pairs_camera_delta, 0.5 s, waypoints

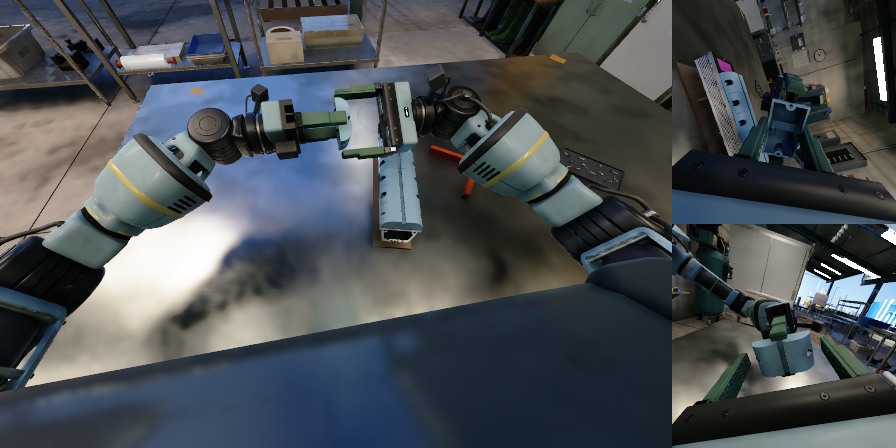R 15 -179 402, -99 14 -10, -14 -99 2, 97. L 4 -176 402, 99 -14 8, 8 -3 -100, 43. Base. Camera 1203, 0 -52 -85

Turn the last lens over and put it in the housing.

R: position x=-1 y=+1 z=+0 grip=-40 | L: position x=+0 y=+0 z=+0 grip=-10 | base forward=+0 left=+0 turn_left=+0.0
